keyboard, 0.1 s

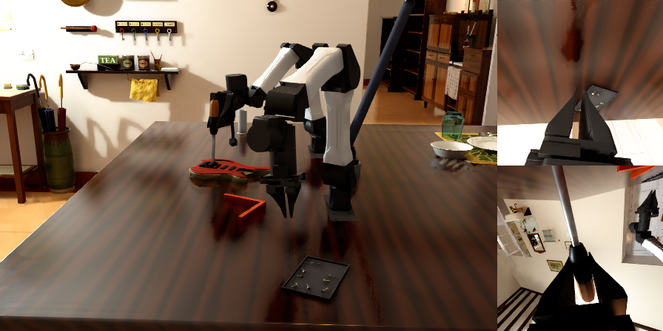R -111 334 1574, -39 6 -92, 92 3 -39, 29. L 91 418 1039, 5 97 -23, 97 -10 -21, 10. Camera 1262, 0 28 96, 100 -1 0

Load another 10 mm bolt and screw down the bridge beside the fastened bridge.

R> x10 L> d8 f2 s15 i1 q8 j1
